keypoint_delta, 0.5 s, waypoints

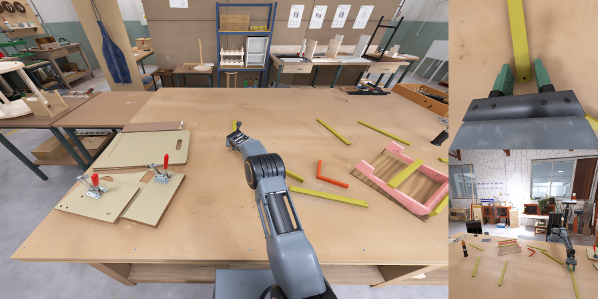R 62 600 766, 3 71 71, 100 1 -4, 40. Base. Camera 1382, 0 65 76, 100 0 0

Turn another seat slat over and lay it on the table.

R499500500511501499495500499 B500500500
